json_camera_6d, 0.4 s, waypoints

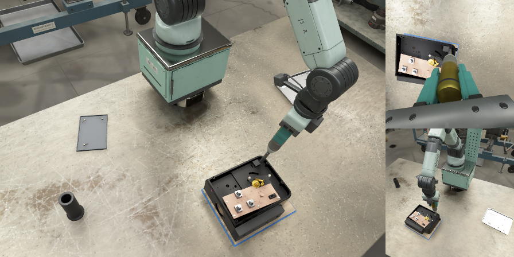R 238 15 754, -16 50 85, 65 -60 47, 33. Camera 829, 8 -60 -80
{"arm": {"position": [0.238, 0.015, 0.754], "rotation": [-0.747, -0.624, 0.230, 0.646, -0.599, 0.473], "gripper": 0.033}}

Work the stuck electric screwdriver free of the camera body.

{"arm": {"position": [0.239, 0.014, 0.753], "rotation": [-0.751, -0.613, 0.246, 0.645, -0.601, 0.473], "gripper": 0.001}}
